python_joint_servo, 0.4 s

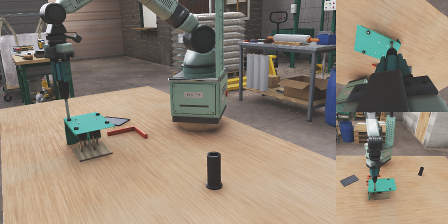R joints -33 44 18 75 -15 64 -28, 424 363 284, 1 -1 -100, 99 -16 1, 34. Camera -294 1335 479, 30 -91 -29, -95 -30 -5
arm.servo_j([-0.572, 0.759, 0.312, 1.314, -0.255, 1.109, -0.495])
arm.gripper.move(0.034)

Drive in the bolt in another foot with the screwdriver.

arm.servo_j([-0.571, 0.761, 0.312, 1.320, -0.255, 1.098, -0.495])
arm.gripper.move(0.024)
